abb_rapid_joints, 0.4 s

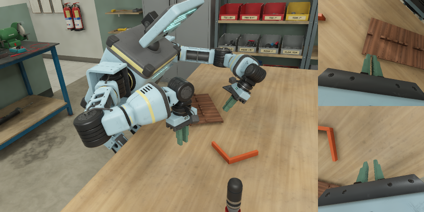R joints 126 70 -78 123 -83 100 79, 429 -330 107, 0 0 -100, -42 -91 0, 17. L joints 118 19 -82 74 118 -98 -89, 505 41 62, -52 -28 -81, -53 84 5, 6. Torso joints 272. Base. Camera 734 -1055 674, -42 78 -47, 90 44 -7
T_ROB_R: MoveAbsJ [126.1,70.1,-78.2,123.2,-82.9,100.3,78.5], vmax, fine, tool0;
T_ROB_R: g_MoveTo 16.6;
T_ROB_L: MoveAbsJ [118.4,18.7,-81.7,73.5,118.3,-97.6,-89.0], vmax, fine, tool0;
T_ROB_L: g_MoveTo 5.9;
Set_torso [272.4];
Set_base [0.0,0.0,0.0];

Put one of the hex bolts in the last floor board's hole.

T_ROB_R: MoveAbsJ [126.5,70.1,-77.9,123.2,-82.5,100.6,78.6], vmax, fine, tool0;
T_ROB_L: MoveAbsJ [116.3,14.2,-83.2,66.4,120.8,-97.8,-93.8], vmax, fine, tool0;
T_ROB_L: g_MoveTo 0.0;
Set_torso [269.4];
Set_base [0.0,0.3,0.0];
